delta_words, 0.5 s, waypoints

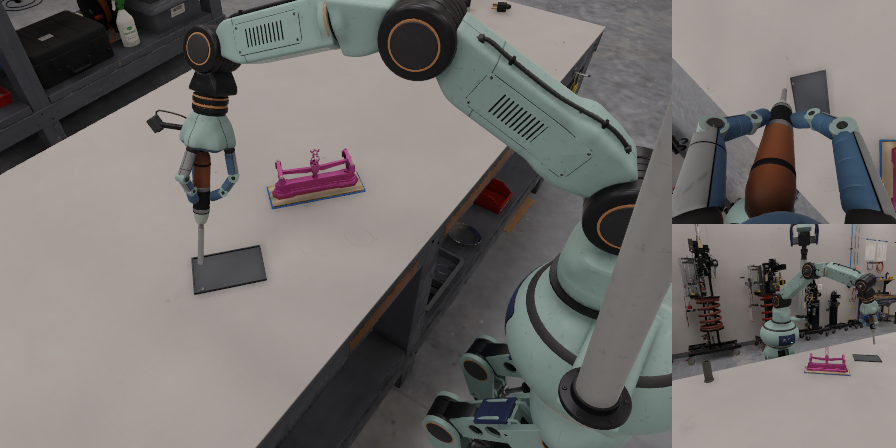R -242 624 668, -17 90 -40, 46 43 78, 22, tips 0 -25 144, 15 8 142, -14 7 142. Base. Camera 836, 0 73 69, 100 1 0

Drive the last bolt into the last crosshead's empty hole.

R right 53 down 54 away 45 tipnear 29 cw 12 tipleft 17 close 15t500528485i479484484m520483484 B500500500
